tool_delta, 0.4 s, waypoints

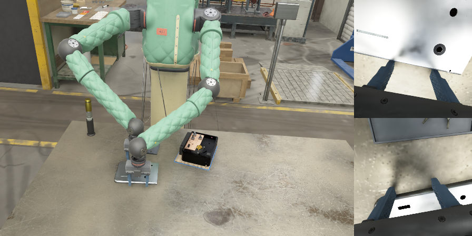R -159 1027 1275, 1 100 2, 100 -1 -1, 70. L -127 1025 1098, 0 100 -2, 100 0 -1, 70. Base. Camera 1041, 3 51 86, 100 -5 0

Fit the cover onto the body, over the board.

R494502490500497500500 L508503493499504501500 B500500500
